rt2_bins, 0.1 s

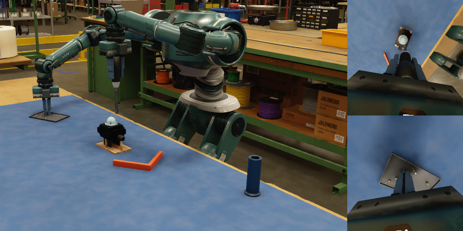R 489 -434 776, 0 0 -100, -93 37 0, 4. L 438 69 1033, -1 0 -100, -98 -17 1, 34. Base. Camera 1268 1432 1377, -60 -74 -30, -78 62 2

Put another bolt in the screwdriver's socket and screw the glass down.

0 128 128 128 128 128 128 239 128 128 128 128 128 128 255 128 128 128
